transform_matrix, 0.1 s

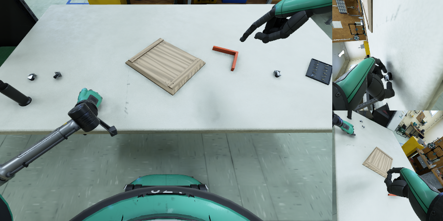R 469 -269 262, 0 -1 -100, 71 70 0, 0, tips 32 78 94, 28 110 122, 5 41 64, -10 38 58, -22 37 55. L 437 329 8, 16 74 -65, -96 28 8, 16, tips 17 -25 106, 17 -69 107, 6 -44 74, -10 -40 66, -21 -39 59. Base. Head 0 52. Camera 134 0 502, 50 0 -87, 0 -100 0
right matrix: -0.702 0.712 0.001 0.469 0.712 0.702 -0.005 -0.269 -0.004 -0.003 -1.000 0.262; gripper: 0.000; thumb: 0.032 0.078 0.094; index: 0.028 0.110 0.122; middle: 0.005 0.041 0.064; ring: -0.010 0.038 0.058; little: -0.022 0.037 0.055
left matrix: -0.247 -0.956 0.160 0.437 -0.612 0.282 0.739 0.329 -0.751 0.085 -0.655 0.008; gripper: 0.016; thumb: 0.017 -0.025 0.106; index: 0.017 -0.069 0.107; middle: 0.006 -0.044 0.074; ring: -0.010 -0.040 0.066; little: -0.021 -0.039 0.059
base: 0.000 0.000 0.000
head: 0.000 0.906

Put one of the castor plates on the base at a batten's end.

right thumb: 0.033 0.078 0.094; middle: 0.005 0.040 0.065
left matrix: -0.247 -0.956 0.160 0.438 -0.612 0.282 0.739 0.329 -0.752 0.085 -0.654 0.008; gripper: 0.015; thumb: 0.017 -0.027 0.106; index: 0.017 -0.067 0.107
